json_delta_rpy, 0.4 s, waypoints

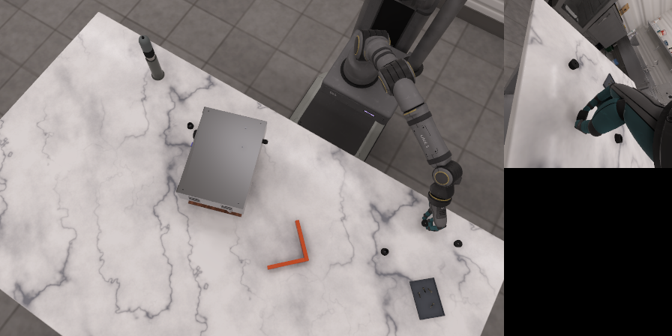R 485 446 785, 11 -12 -99, 71 70 -1, 9, tips 13 24 105, 13 54 105, 5 38 54. Base. Camera 993 103 2072, -27 -17 -95, -54 84 0

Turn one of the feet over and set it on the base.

{"arm": {"position": {"x": 1.9, "y": -1.3, "z": 0.1}, "rotation": {"roll": 27.2, "pitch": 23.9, "yaw": 5.8}, "grip": 0.00, "thumb": {"thumb_x": -0.1, "thumb_y": 7.1, "thumb_z": -2.0}, "index": {"index_x": 1.0, "index_y": -7.1, "index_z": -1.7}, "middle": {"middle_x": 0.0, "middle_y": -0.5, "middle_z": 0.4}}, "base": {"forward": -0.2, "left": 0.2, "turn_left": 0.0}}
